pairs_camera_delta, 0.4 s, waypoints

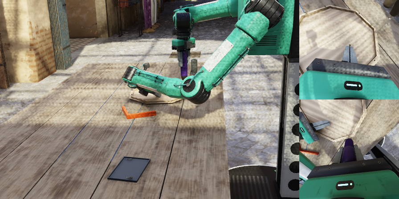R 168 -177 1841, 5 95 31, 81 -22 54, 33. L 43 -24 1901, 61 42 67, 66 20 -72, 2. Base. Camera 589, -5 -95 -31

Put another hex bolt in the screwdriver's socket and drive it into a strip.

R: position x=-3 y=-24 z=-7 rotation rx=-0.1 ry=+0.0 rz=-0.1 grip=-10 | L: position x=-1 y=+3 z=+1 rotation rx=-0.3 ry=-0.2 rz=+0.1 grip=-1 | base forward=+0 left=+0 turn_left=+0.0
